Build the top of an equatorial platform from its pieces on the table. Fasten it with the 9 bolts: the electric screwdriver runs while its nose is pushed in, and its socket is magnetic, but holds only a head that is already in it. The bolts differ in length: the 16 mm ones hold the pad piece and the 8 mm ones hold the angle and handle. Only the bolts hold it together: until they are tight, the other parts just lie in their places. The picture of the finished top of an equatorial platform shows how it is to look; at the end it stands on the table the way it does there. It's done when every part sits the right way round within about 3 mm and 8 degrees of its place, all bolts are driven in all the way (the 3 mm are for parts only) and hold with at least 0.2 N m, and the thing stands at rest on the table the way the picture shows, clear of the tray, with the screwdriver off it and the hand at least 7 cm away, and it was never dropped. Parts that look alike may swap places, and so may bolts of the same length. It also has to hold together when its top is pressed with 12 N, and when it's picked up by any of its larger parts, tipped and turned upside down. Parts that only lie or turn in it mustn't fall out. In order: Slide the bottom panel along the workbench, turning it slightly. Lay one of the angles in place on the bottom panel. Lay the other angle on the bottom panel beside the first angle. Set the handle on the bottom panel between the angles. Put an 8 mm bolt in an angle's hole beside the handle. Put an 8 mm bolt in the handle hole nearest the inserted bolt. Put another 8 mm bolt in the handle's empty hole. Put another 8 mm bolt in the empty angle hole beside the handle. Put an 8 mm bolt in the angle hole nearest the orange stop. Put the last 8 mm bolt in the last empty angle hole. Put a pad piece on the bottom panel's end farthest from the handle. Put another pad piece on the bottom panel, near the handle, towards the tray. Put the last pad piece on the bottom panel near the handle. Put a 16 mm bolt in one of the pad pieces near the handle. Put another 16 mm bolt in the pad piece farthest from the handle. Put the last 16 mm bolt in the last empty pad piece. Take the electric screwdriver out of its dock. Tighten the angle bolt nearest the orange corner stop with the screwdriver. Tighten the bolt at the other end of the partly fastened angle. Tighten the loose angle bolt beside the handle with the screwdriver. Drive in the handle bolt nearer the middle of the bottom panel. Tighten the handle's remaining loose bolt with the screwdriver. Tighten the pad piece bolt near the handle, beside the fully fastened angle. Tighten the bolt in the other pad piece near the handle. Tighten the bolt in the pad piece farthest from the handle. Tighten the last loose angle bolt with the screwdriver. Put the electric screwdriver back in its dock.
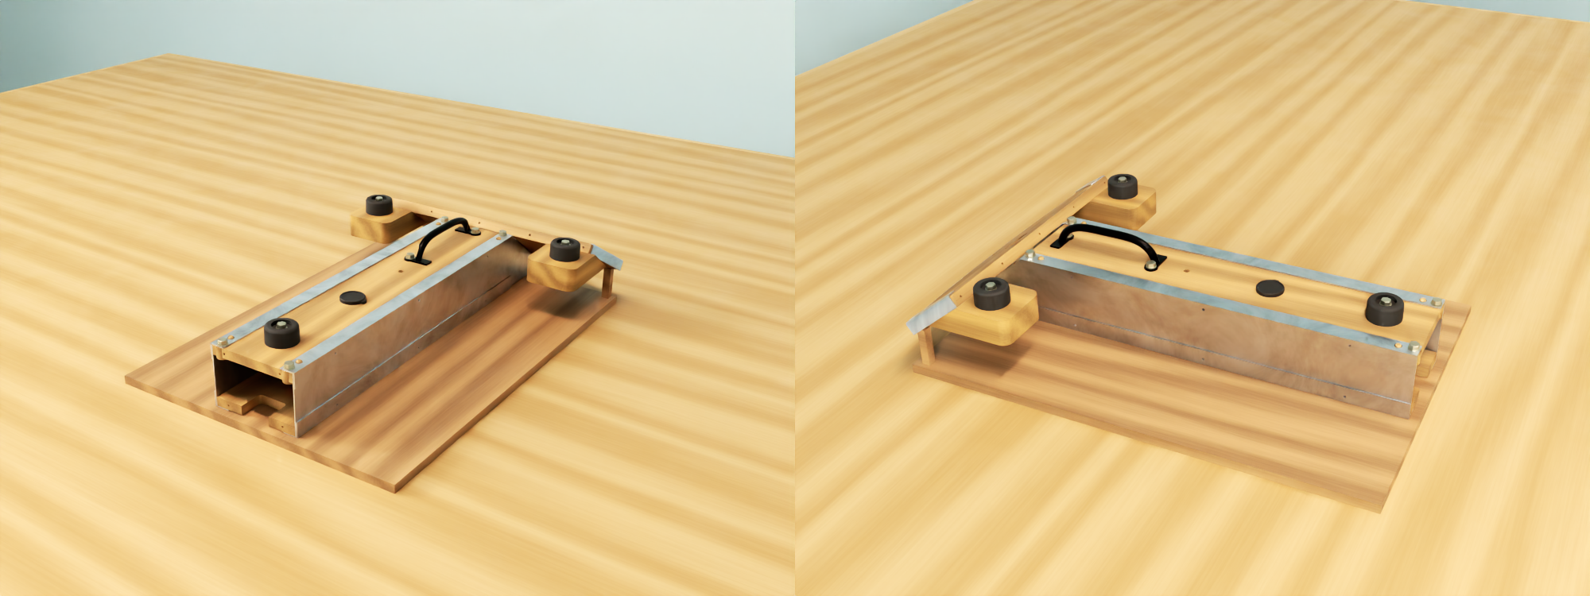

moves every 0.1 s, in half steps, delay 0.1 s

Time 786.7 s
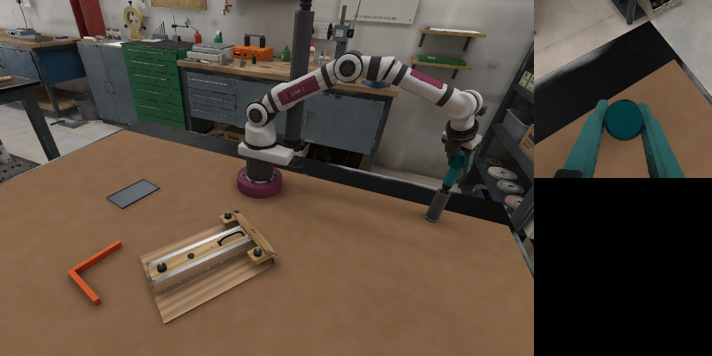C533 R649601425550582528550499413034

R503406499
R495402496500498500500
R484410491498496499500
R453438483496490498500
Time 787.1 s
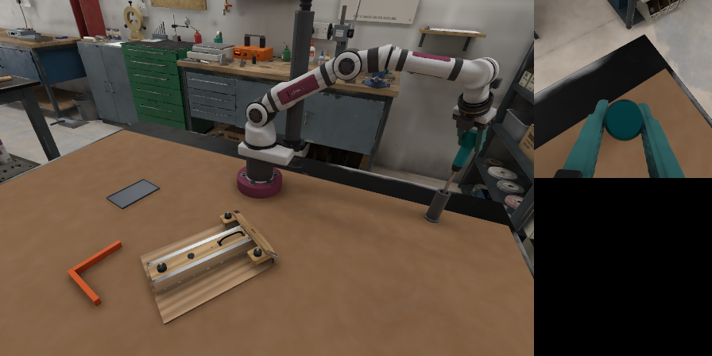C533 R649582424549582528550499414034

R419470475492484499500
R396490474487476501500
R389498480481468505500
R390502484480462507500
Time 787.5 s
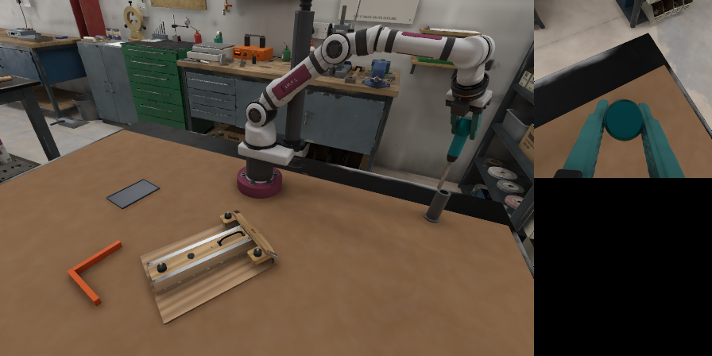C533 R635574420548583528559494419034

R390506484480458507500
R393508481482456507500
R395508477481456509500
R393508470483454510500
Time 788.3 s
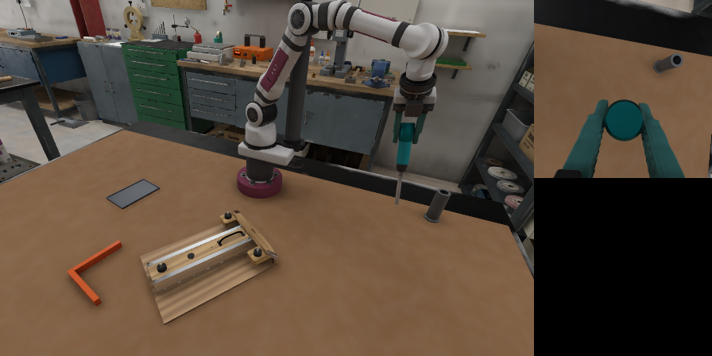C533 R594575411526593528592484465034

R388506462490458513500
R388506457492458514500
R390506456494458515500
R391504454494458515500
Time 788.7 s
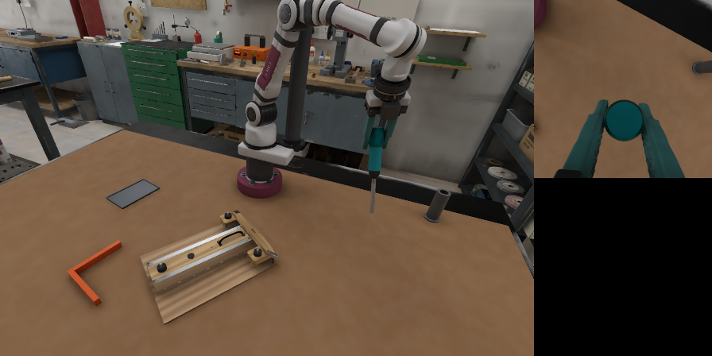C533 R569577402509596525600491499034

R392504453496458516500
R392500453497460516500
R392496453497460516500
R392494453498460514500
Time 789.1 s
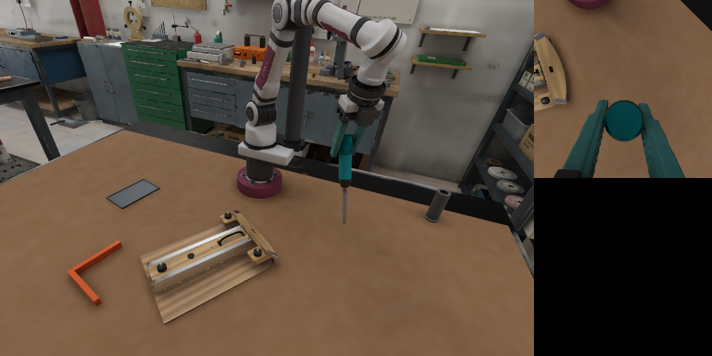C533 R550578395496597524597499524034

R391494454500460515500
R391494454502460516500
R391494454504458517500
R390494458506458516500
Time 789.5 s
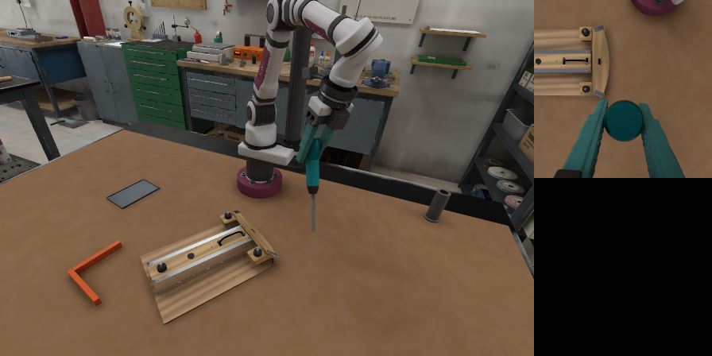C533 R525576384479596520585508552034

R387494464506458516500
R381496468506458516500
R381498469508458516500
R383492473513456516500
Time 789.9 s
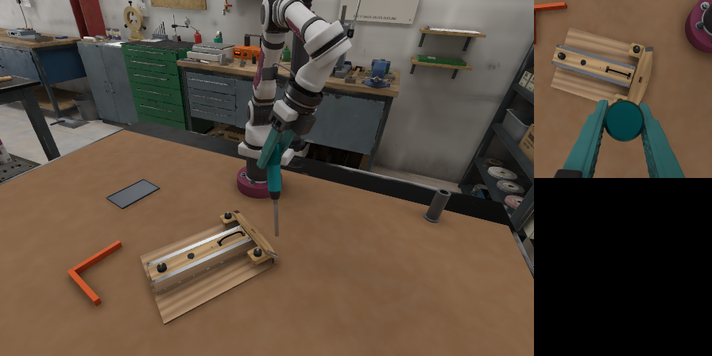C533 R502576377465592516565512575034

R387486474515456515500
R389488475515456515500
R388494477515458515500
R390504482514464512500
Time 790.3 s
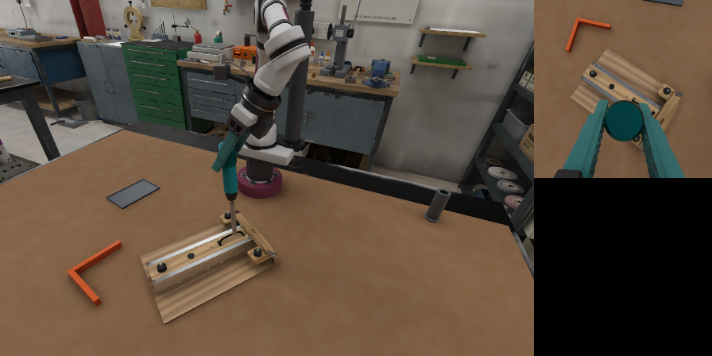C533 R478574372452587513539508592034

R394514488513472510500
R419532492508480506500
R449548492505486504500
R474552494503492503500
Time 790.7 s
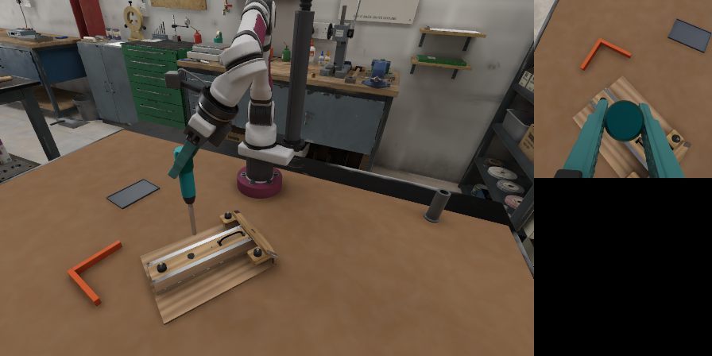C533 R457577370445583510520501598034

R486546496
R490532498
R490516498
R492506499
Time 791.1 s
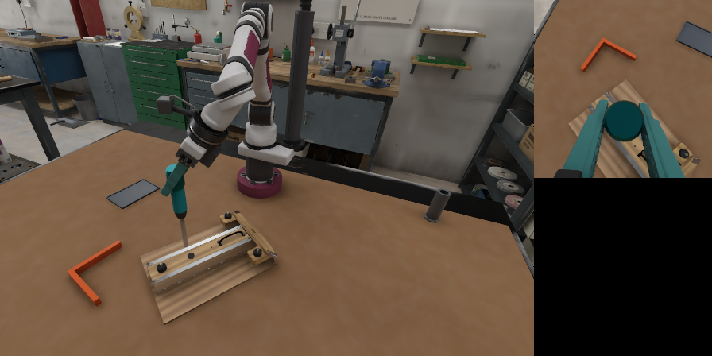C533 R453586369443582509517501599034

hold
hold
hold
hold
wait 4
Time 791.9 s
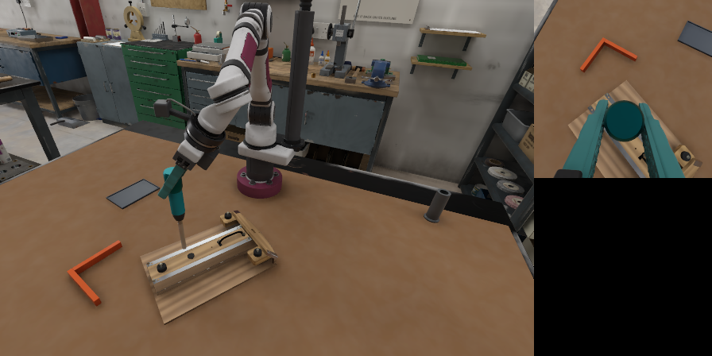C533 R452587369443582509517500599034

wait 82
R498496499
R492494499
R482494501498500499500
R472498505493504497500
R459500515485508494500
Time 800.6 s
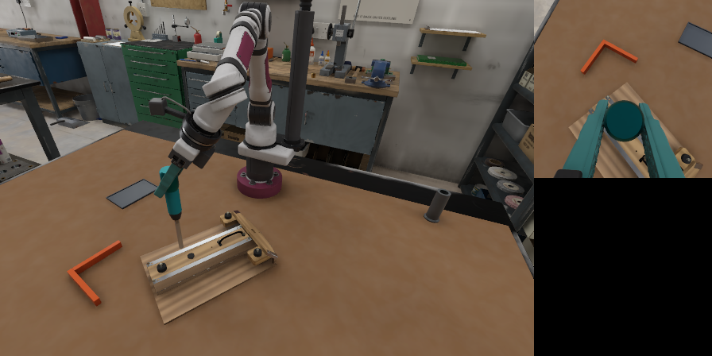C533 R449587369444582509517501599034

R448502526480512491500
R439504533476514490500
R431508534472518488500
R431514534472518490500
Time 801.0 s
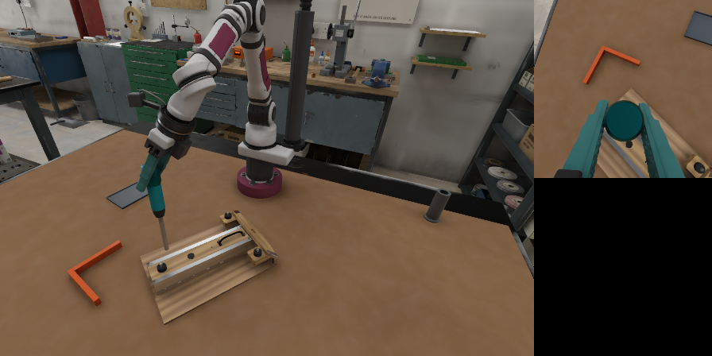C533 R438588374450587500526515595034

R439520533475518492500
R456526527482514492500
R477530519487510495500
R492528510493504497500
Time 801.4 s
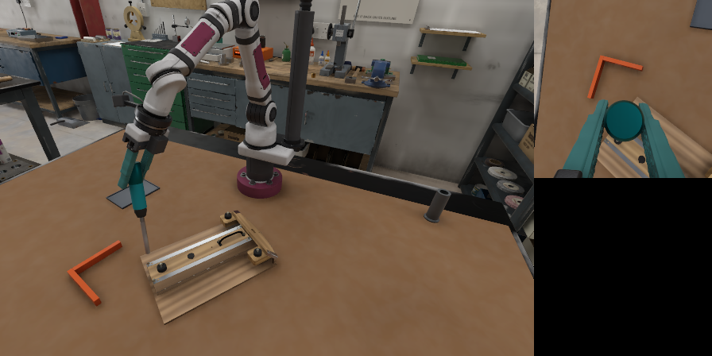C533 R427593379456589491538528588034

R500520500496502498500
R502510494
R502504496
hold
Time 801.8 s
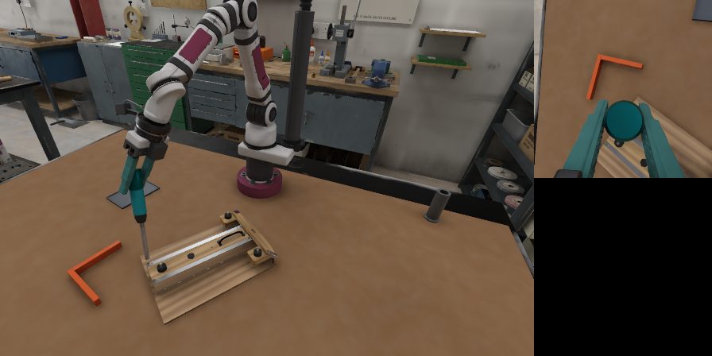C533 R427597379456589489540530587034

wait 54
R501500498
R502504496
R502508496
R502508496
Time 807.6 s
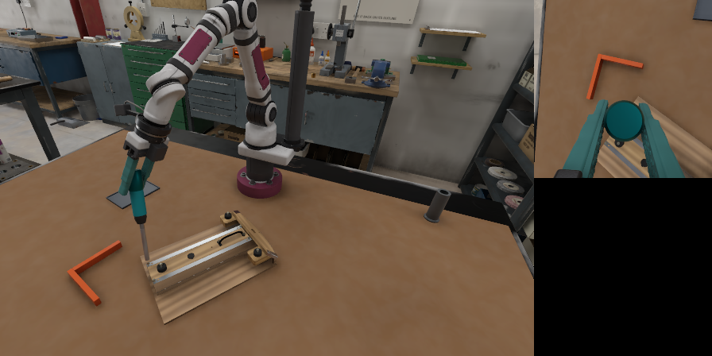C533 R427598379456589489540530587034

R501506498
R501506498
R501504498
R501502498
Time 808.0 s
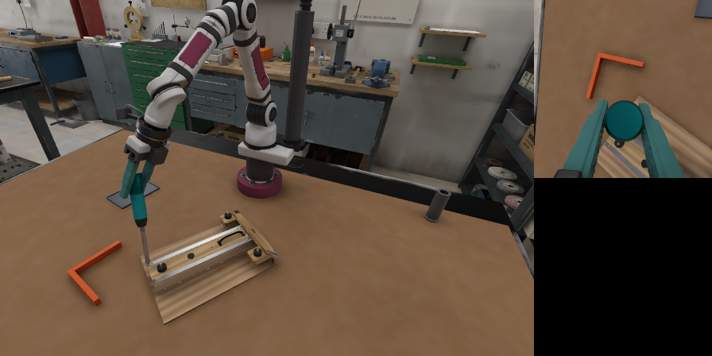C533 R427599379456589489540530587034

R500502500
hold
hold
R500500500
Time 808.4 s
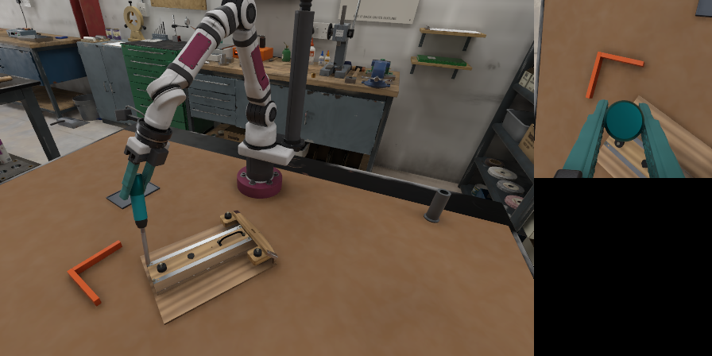C533 R427600378456589489540530587034

hold
hold
hold
hold
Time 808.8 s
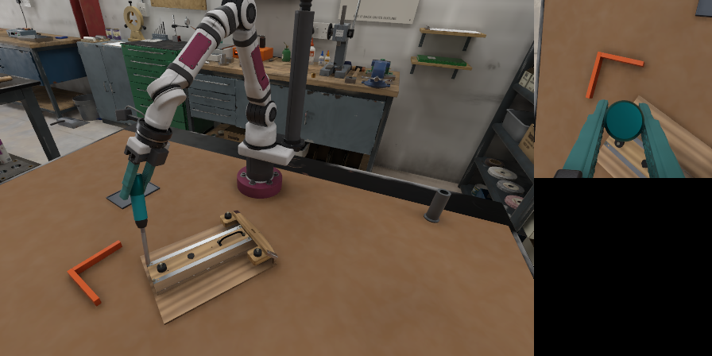C533 R427600378456589489540530587034

hold
hold
hold
hold
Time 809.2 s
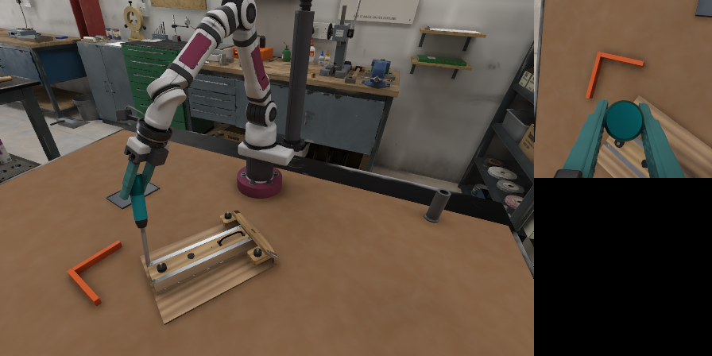C533 R427600378456589489540530587034

hold
hold
R500496500
R500492494504500502500
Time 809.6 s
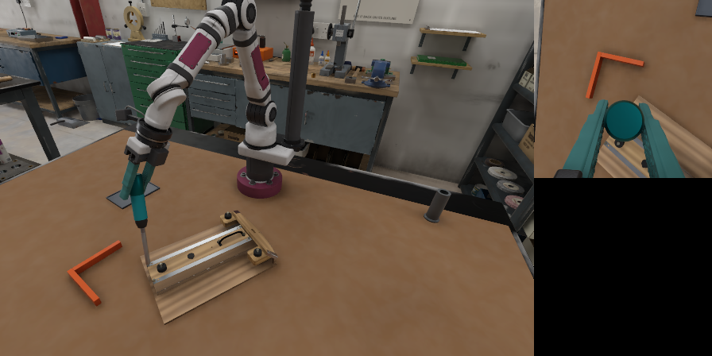C533 R427600378456589489540530587034

R504488484512500503500
R507486473519500506500
R511486463526500506500
R510486456529500508500
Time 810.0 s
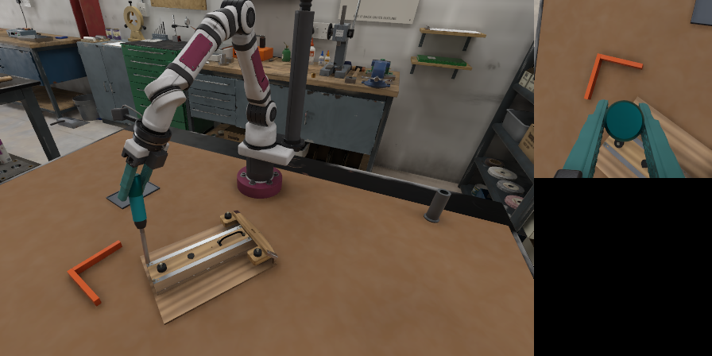C533 R428598375454589499539522589034

R508488451533498509500
R508492456529498508500
R508496464523500507500
R506498474515500506500
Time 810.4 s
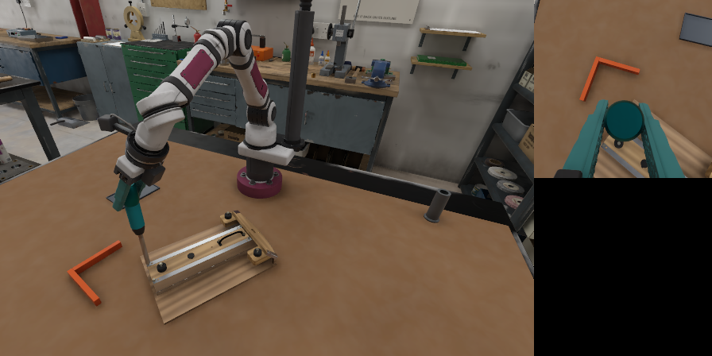C533 R430595366450585516538505592034

R502498486507498503500
R499498493504498502500
hold
R501500498
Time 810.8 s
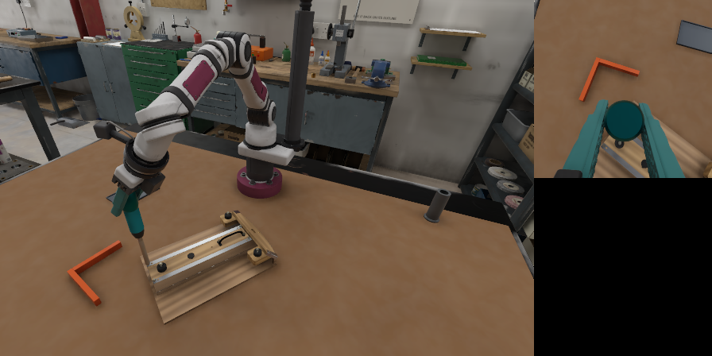C533 R431595363448582522538499592034

R502502501
R502502501
hold
hold
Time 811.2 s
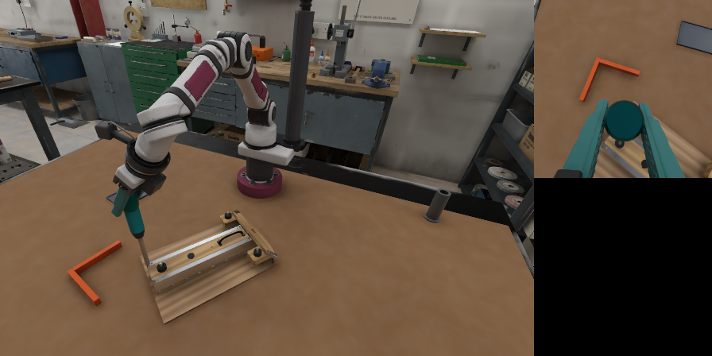C533 R431595363447582522538499593034

hold
hold
hold
hold
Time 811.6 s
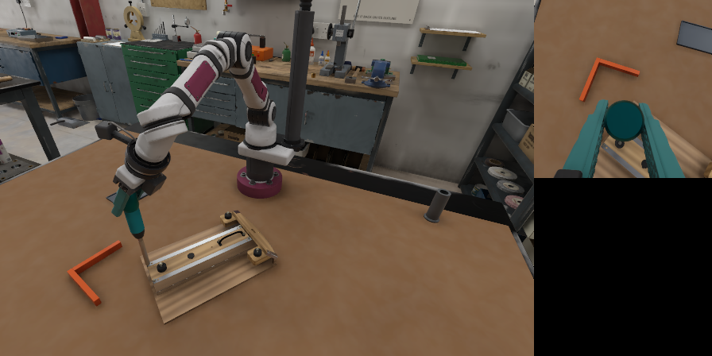C533 R431595363447582522538499593034

hold
hold
hold
hold
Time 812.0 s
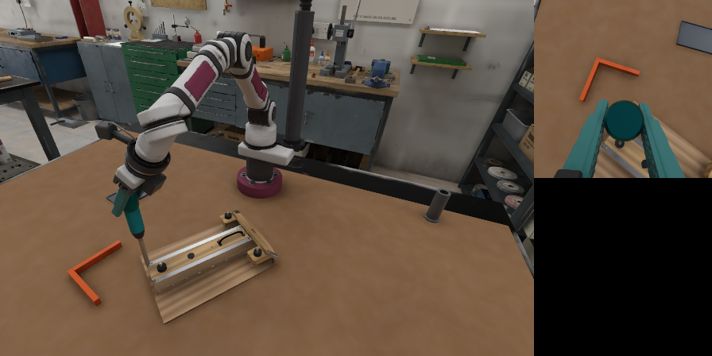C533 R431595363447582522538499593034

hold
hold
hold
hold
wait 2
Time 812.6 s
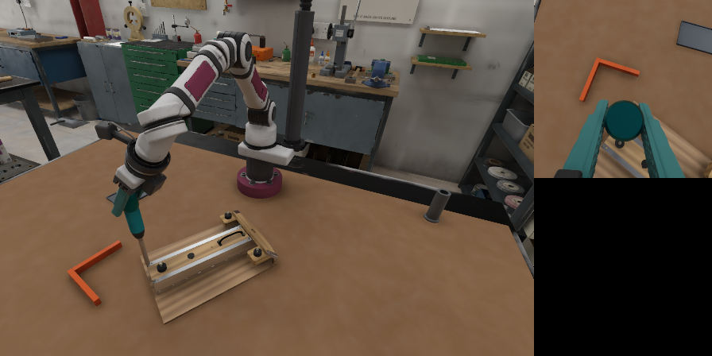C533 R431595363447582522538499593034

hold
hold
hold
hold
